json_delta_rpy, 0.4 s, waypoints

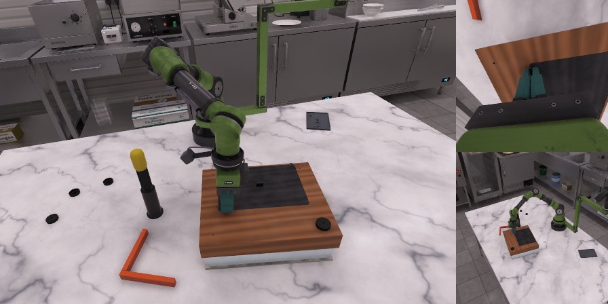R 496 -52 113, 5 -8 -100, -98 18 -6, 6. Camera 941 -127 592, -80 16 -58, 23 97 -5

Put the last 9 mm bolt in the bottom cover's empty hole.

{"arm": {"position": {"x": 0.1, "y": -0.1, "z": -0.4}, "rotation": {"roll": -0.1, "pitch": 0.0, "yaw": 0.0}, "grip": 0.23}}
